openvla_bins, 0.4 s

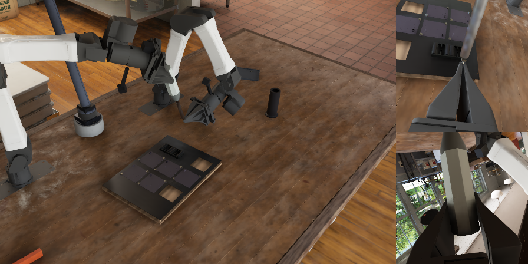R -85 -161 1209, 87 12 48, -26 -72 64, 34. L -41 -43 1369, -62 71 -34, -76 -43 48, 2. Camera 883, 4 -80 -60

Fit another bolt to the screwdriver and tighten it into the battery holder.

128 128 128 128 128 128 81 127 127 125 126 127 130 0
